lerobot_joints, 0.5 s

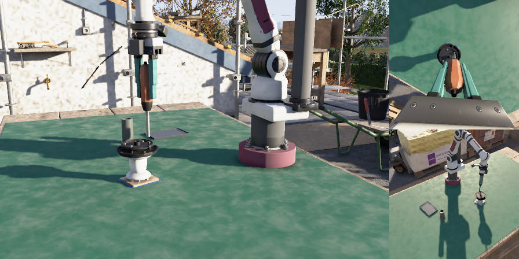R joints -7 16 99 -22 76 -51, 377 42 231, 0 -1 -100, -60 80 -1, 29. Camera 615 1044 391, -33 -91 -24, -94 34 -1
{"j1.pos": -6.9, "j2.pos": 16.4, "j3.pos": 99.4, "j4.pos": -22.2, "j5.pos": 75.6, "j6.pos": -51.2, "grip.pos": 36}

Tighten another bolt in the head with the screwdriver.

{"j1.pos": -6.6, "j2.pos": 16.2, "j3.pos": 100.1, "j4.pos": -21.2, "j5.pos": 74.7, "j6.pos": -51.6, "grip.pos": 0}
